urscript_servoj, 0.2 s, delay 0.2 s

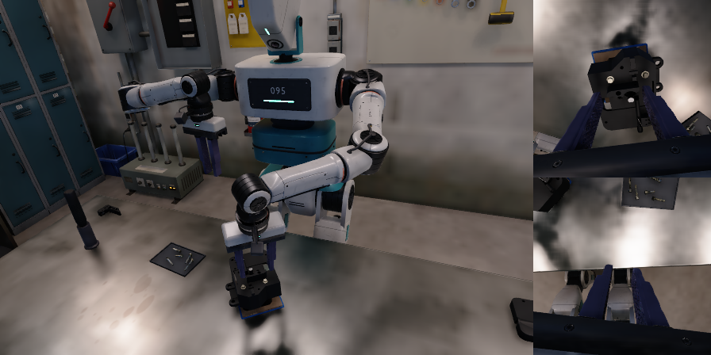R joints 93 43 -76 125 -79 102 -86, 340 -148 246, 0 1 -100, -18 -98 -1, 29. L joints 77 14 -74 54 -93 95 -101, 548 85 115, -18 -16 -97, 64 -77 1, 60. Torso joints 358. Base. Camera 1071 412 703, -78 -40 -48, -41 91 -9
servoj([1.6200, 0.7519, -1.3213, 2.1898, -1.3741, 1.7771, -1.4990]) # right
rq_move(197) # right
servoj([1.3431, 0.2462, -1.2932, 0.9490, -1.6280, 1.6636, -1.7616]) # left
rq_move(136) # left
set_torso([0.358])
set_base([0.000, 0.000, 0.0000])

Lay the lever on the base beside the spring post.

servoj([1.6255, 0.9694, -1.3000, 2.2153, -1.3537, 1.7989, -1.2238]) # right
rq_move(136) # right
servoj([1.3979, 0.4343, -1.2812, 1.2308, -1.6254, 1.7367, -1.6594]) # left
set_base([0.000, 0.000, -0.0003])
